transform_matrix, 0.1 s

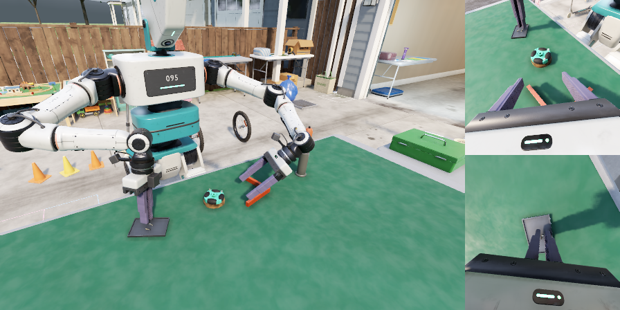R 416 -244 30, 9 -11 -99, -61 78 -14, 13. L 494 105 55, -32 -70 -64, -91 42 0, 103. Base. Camera 1038 -371 583, -70 53 -48, 59 81 2
right matrix: -0.789 -0.609 0.087 0.416 -0.615 0.780 -0.114 -0.244 0.002 -0.144 -0.990 0.030; gripper: 0.013
left matrix: -0.274 -0.906 -0.322 0.494 -0.580 0.423 -0.696 0.105 0.767 -0.004 -0.642 0.055; gripper: 0.103
base: 0.000 0.000 0.000

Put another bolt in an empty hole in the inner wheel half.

right matrix: -0.788 -0.609 0.087 0.416 -0.615 0.780 -0.114 -0.244 0.001 -0.144 -0.990 0.020
